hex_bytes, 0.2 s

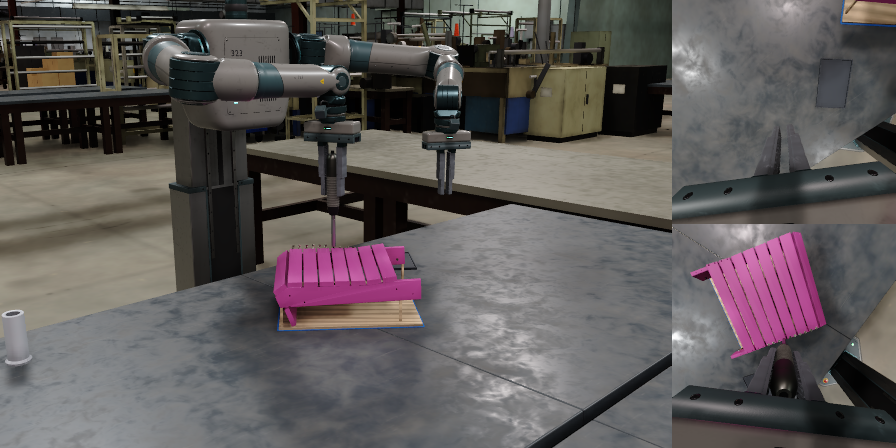R -11 338 1670, 0 100 0, -90 0 43, 30. L 305 402 1975, 0 100 0, -97 0 -23, 12. Base. Camera 582, 0 24 97, 100 1 0

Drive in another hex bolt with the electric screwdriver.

800800800800800800FF4800800800800800800E7D800800800
